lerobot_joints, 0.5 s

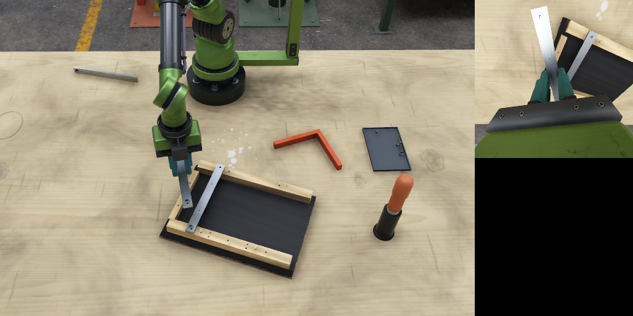R joints 30 24 26 101 -31 68 -29, 410 -66 126, -1 0 -100, -20 98 0, 20. Camera 1101 52 983, -64 1 -77, 1 100 0
{"j1.pos": 30.3, "j2.pos": 24.2, "j3.pos": 26.4, "j4.pos": 101.4, "j5.pos": -31.1, "j6.pos": 67.8, "j7.pos": -29.0, "grip.pos": 21}

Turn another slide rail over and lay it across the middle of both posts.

{"j1.pos": 13.4, "j2.pos": 32.0, "j3.pos": 24.1, "j4.pos": 93.2, "j5.pos": -33.3, "j6.pos": 68.3, "j7.pos": 9.9, "grip.pos": 0}
